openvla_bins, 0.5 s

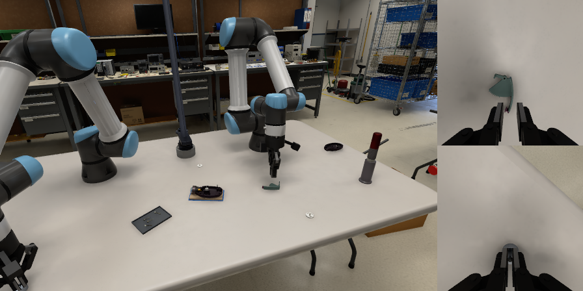R -505 340 596, 4 90 43, -57 38 -73, 5. L 217 99 942, 3 96 29, -3 29 -96, 18. Camera 581, -4 -90 -43

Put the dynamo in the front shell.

134 100 121 128 130 129 0 128 128 128 128 128 128 53
